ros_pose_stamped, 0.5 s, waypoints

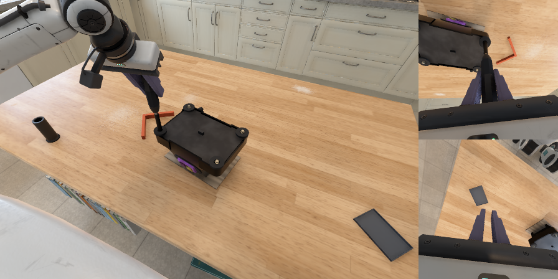R 405 -288 288, 24 9 -97, -34 94 0, 16. L 495 362 268, 48 12 -87, -23 97 1, 28. Base. Head 25 47. Camera 141 33 569, 62 29 -73, 42 -91 0
right_pose: {position: {x: 0.4052, y: -0.2885, z: 0.2885}, orientation: {x: -0.174, y: 0.976, z: 0.022, w: 0.126}}
right_gripper: {position: 0.0156}
left_pose: {position: {x: 0.4948, y: 0.3617, z: 0.2684}, orientation: {x: -0.113, y: 0.960, z: 0.033, w: 0.256}}
left_gripper: {position: 0.0283}
base: {forward: 0.0000, left: 0.0000, turn_left: 0.000}
head: {pan: 0.435, tilt: 0.821}

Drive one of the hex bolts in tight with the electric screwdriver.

right_pose: {position: {x: 0.4057, y: -0.2878, z: 0.2886}, orientation: {x: -0.174, y: 0.976, z: 0.022, w: 0.126}}
left_pose: {position: {x: 0.4931, y: 0.3634, z: 0.2629}, orientation: {x: -0.112, y: 0.960, z: 0.032, w: 0.256}}
left_gripper: {position: 0.0183}
